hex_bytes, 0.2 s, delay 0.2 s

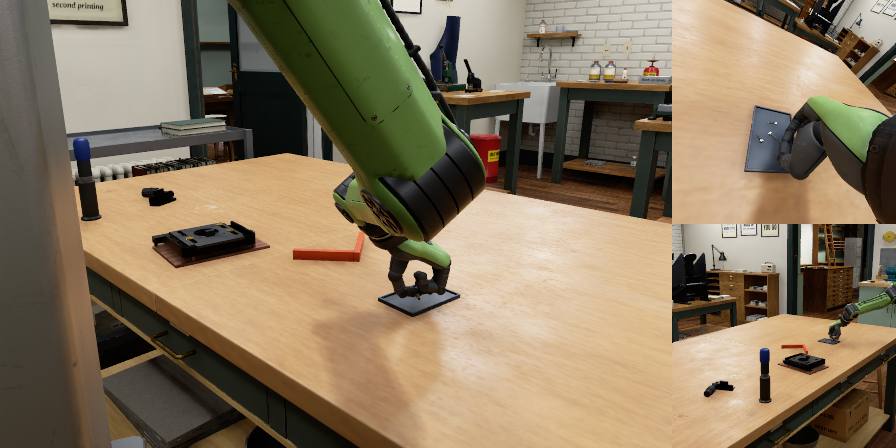R 125 376 829, -3 99 14, 95 -1 31, 0, tips 18 40 106, 19 54 108, 6 43 70, -10 41 63. Base. Camera 389, 0 29 96, 100 1 0

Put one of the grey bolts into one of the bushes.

82680172F7D67FE95CFFC800800800800800800800800800800800800800800800
